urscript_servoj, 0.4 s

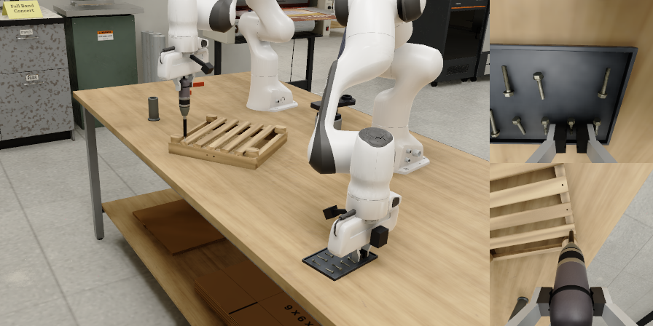R joints 17 22 18 104 -8 55 -75, 593 -4 235, 0 0 -100, 91 41 0, 35. L joints -24 41 -15 113 21 29 46, 518 747 16, 0 -1 -100, -98 -18 0, 9. Camera 1286 1488 658, -49 -79 -38, -86 52 3
servoj([0.2985, 0.3920, 0.3227, 1.8139, -0.1481, 0.9600, -1.3097]) # right
rq_move(145) # right
servoj([-0.4188, 0.7116, -0.2689, 1.9696, 0.3714, 0.5093, 0.7984]) # left
rq_move(226) # left

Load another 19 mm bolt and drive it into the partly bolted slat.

servoj([0.3010, 0.4017, 0.3215, 1.8173, -0.1525, 0.9475, -1.3054]) # right
rq_move(255) # right
rq_move(225) # left
